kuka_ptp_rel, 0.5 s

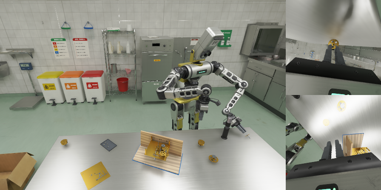R joints 65 59 -55 105 81 -106 -9, 430 -300 1053, -1 1 -100, 77 -64 -1, 13. L joints 61 31 -123 91 -11 -71 -52, 497 187 799, 85 14 -50, -16 99 1, 12. Torso joints 490. Base. Camera 1017 -1034 1650, -80 40 -44, 45 89 0

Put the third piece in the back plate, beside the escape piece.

L: PTP_REL {A1 0.18, A2 0.28, A3 -1.03, A4 -3.36, A5 -2.73, A6 5.70, A7 0.80}
